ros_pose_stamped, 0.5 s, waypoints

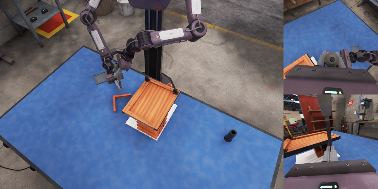R 524 -99 176, 75 65 -7, 65 -76 0, 3. L 537 -102 343, 29 -52 -80, -87 -50 0, 29. Base. Camera 1208 247 1186, -54 -16 -83, -23 97 -4
right_pose: {position: {x: 0.5241, y: -0.0985, z: 0.1763}, orientation: {x: -0.687, y: -0.254, z: -0.637, w: 0.239}}
right_gripper: {position: 0.0026}
left_pose: {position: {x: 0.5375, y: -0.1019, z: 0.3431}, orientation: {x: 0.822, y: -0.476, z: 0.270, w: 0.158}}
left_gripper: {position: 0.0288}
base: {forward: 0.0000, left: 0.0000, turn_left: 0.000}

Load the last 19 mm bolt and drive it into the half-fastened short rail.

right_pose: {position: {x: 0.5244, y: -0.0979, z: 0.1797}, orientation: {x: -0.687, y: -0.254, z: -0.638, w: 0.239}}
right_gripper: {position: 0.0045}
left_pose: {position: {x: 0.5375, y: -0.1019, z: 0.3371}, orientation: {x: 0.822, y: -0.476, z: 0.269, w: 0.158}}
left_gripper: {position: 0.0001}
base: {forward: 0.0001, left: -0.0001, turn_left: 0.000}
